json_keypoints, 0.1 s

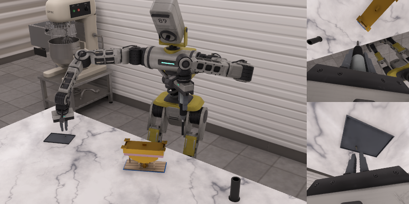R 413 -499 52, -18 -18 -97, 72 -70 0, 11. L 430 200 317, 0 0 -100, -71 -71 0, 31. Base. Camera 1891 715 1031, -83 -38 -41, -41 91 -2
{"right": {"points": [434.4, -477.5, 168.1, 401.9, -488.7, 52.1, 423.9, -510.1, 52.0]}, "left": {"points": [429.1, 200.7, 436.9, 411.7, 182.5, 316.9, 447.6, 218.2, 316.9]}, "base": [0.0, 0.0, 0.000]}

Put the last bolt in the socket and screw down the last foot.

{"right": {"points": [434.4, -477.8, 167.6, 401.7, -488.8, 51.6, 423.7, -510.2, 51.5]}, "left": {"points": [429.2, 200.4, 437.8, 415.3, 185.7, 317.8, 444.2, 214.4, 317.8]}, "base": [0.0, -0.1, 0.000]}
